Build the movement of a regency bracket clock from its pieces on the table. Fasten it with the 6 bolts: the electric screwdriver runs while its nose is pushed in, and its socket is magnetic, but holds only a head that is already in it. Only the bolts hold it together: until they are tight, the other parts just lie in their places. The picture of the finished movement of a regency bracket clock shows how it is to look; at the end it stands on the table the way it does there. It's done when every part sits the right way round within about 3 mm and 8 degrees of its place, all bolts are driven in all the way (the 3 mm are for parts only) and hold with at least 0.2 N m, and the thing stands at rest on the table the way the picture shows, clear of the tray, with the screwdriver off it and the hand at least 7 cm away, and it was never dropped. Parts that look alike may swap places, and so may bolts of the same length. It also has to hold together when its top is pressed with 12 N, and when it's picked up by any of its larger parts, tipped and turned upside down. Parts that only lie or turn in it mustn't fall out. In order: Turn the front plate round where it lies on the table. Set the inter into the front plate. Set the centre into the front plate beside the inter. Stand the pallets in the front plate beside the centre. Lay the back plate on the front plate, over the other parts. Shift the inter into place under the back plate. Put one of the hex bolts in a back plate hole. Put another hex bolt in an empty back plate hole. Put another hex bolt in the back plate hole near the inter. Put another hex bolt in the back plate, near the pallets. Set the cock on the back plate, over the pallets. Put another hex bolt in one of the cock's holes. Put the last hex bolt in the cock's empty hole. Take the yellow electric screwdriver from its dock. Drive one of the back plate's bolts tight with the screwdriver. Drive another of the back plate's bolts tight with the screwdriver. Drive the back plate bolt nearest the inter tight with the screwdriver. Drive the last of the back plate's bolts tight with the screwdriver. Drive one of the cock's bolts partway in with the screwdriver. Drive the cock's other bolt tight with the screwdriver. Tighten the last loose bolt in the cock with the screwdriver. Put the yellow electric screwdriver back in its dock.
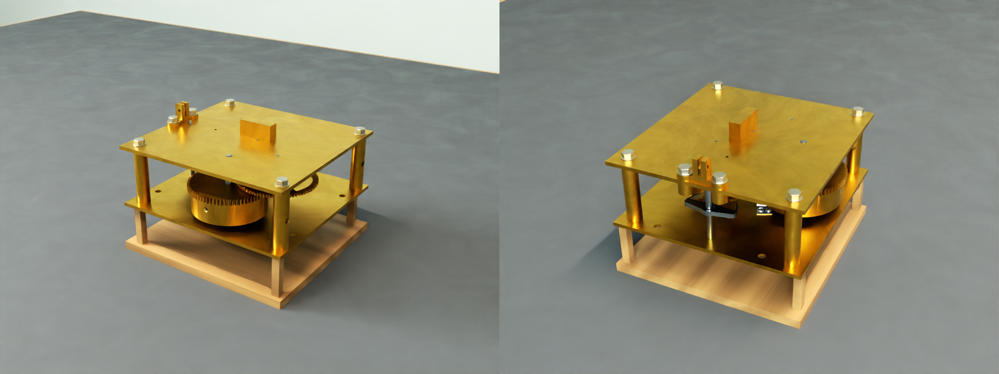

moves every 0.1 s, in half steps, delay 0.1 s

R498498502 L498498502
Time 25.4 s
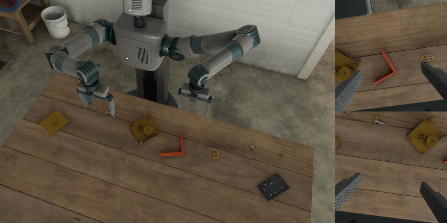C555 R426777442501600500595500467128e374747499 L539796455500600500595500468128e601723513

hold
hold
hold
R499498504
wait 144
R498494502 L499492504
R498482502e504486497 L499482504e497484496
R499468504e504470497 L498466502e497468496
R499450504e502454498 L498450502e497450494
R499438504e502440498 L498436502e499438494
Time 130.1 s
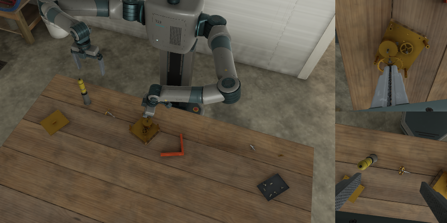C555 R405785511501600500595499469128e351730575 L474828469474595516485512402003e575742448

L443530530493524518500
L465536517
L482538510
L494528503
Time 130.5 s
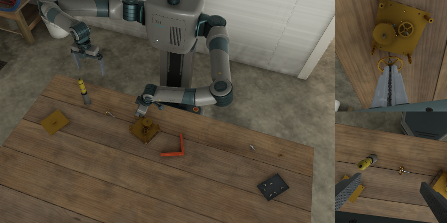C555 R405785511501600500595499469128e351730575 L464833473468593516471507404003e568747447

hold
hold
hold
hold
hold
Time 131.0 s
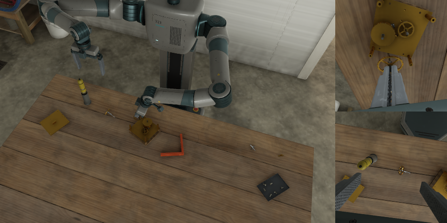C555 R405785511501600500595499469128e351730575 L464836473468593516471506405003e567750448

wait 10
L504504501
L509518502
L513534502e502518502
L514546499
L514550497
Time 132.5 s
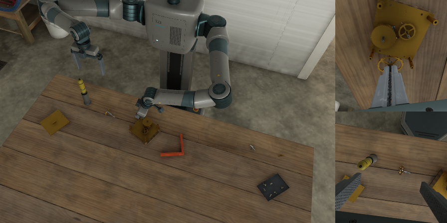C555 R405785511501600500595499469128e351730575 L465839473468593516471506405003e567751448

L514548497
L512536500500500500500
hold
hold
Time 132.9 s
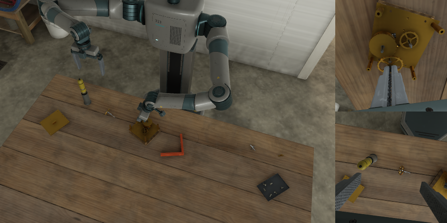C555 R405785511501600500595499469128e351730575 L466846473468593516471507405003e568756448

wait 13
L502500502
L504502501
L504506501
L505506503498502502500
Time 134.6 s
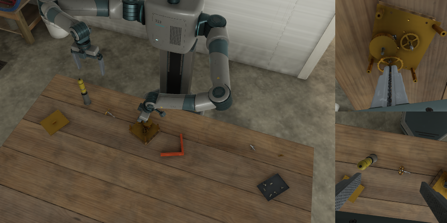C555 R405785511501600500595499469128e351730575 L467847473468593516471507405003e568756448

hold
L503502504
L500500502500500500500
hold
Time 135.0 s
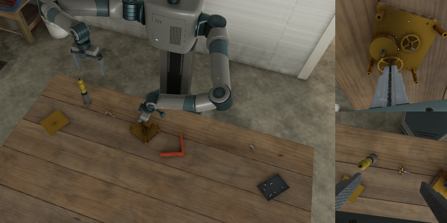C555 R405785511501600500595499469128e351730575 L467848473467593516470506405003e569757448

L498500500
L498500500
L498500502500500502500
L502498502499500506500
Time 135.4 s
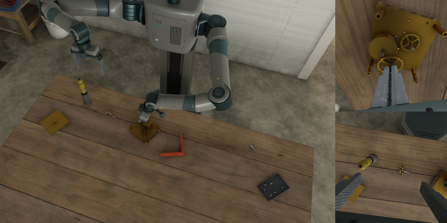C555 R405785511501600500595499469128e351730575 L467848473468593516470506405003e568757448

L506496501500500510500
L508496500501500514500
L508498500500500512500
hold
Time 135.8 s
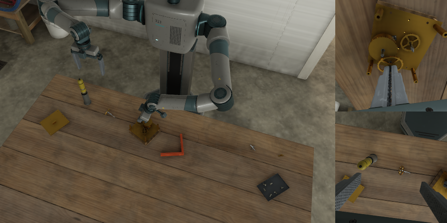C555 R405785511501600500595499469128e351730575 L467848473464592516470505405003e571759448

L504498501499500504500
hold
hold
hold
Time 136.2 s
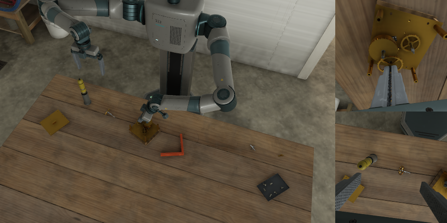C555 R405785511501600500595499469128e351730575 L467848473460590516470504405003e574760449

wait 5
L502500502
L502502502
hold
hold
hold
